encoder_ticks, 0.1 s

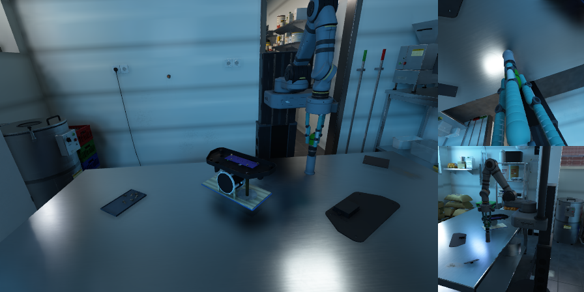R joints 1 -4 25 147 0 12 -25, 426 9 159, -5 1 -100, 37 -93 -2, 35. Torso joints 818. Base. Camera 1288 -438 512, -93 2 -37, 5 100 -5
2059,2007,2337,3715,2047,2187,1761,35,818,0,0,2048

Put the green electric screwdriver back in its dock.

2060,2007,2335,3716,2050,2188,1757,0,819,0,0,2048
